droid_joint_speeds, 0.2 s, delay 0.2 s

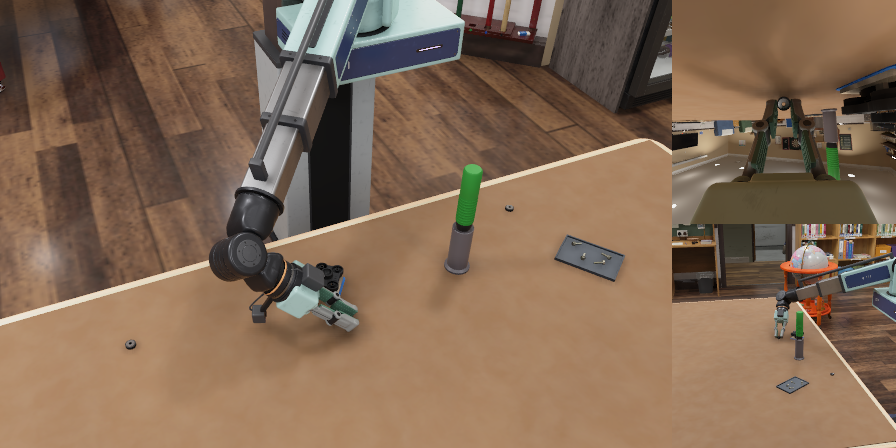R joints 41 69 112 113 45 -90 62, 597 -258 24, 26 71 -66, -93 36 1, 17. Torso joints 685. Base. Camera 1267 -573 879, -69 30 -66, 40 92 0

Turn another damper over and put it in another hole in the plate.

[-0.22, 0.11, -0.031, -0.032, -0.61, 0.29, 0.30, 0.89, 0.000, 0.000, 0.000, 0.00]
